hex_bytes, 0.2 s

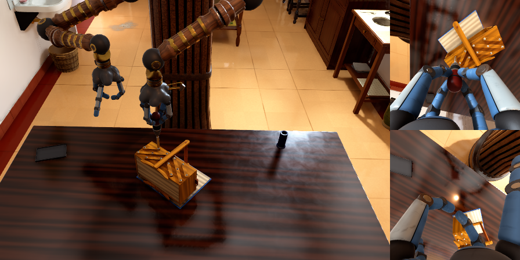R -389 934 1280, 0 100 0, 97 0 -23, 9, tips 0 -14 163, 146 0 157, 0 14 163, -146 0 158. L -147 880 1069, -3 100 3, 87 4 -48, 28, tips 0 23 177, 22 0 177, 0 -24 178, -24 0 178. Base. Camera 1982, 1 66 75, 100 -2 0

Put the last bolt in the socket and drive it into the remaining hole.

800800800800800800F3B8008008008008008008008008008008008008018017EE800800800EF6800800800800800800800800800800800800800800800
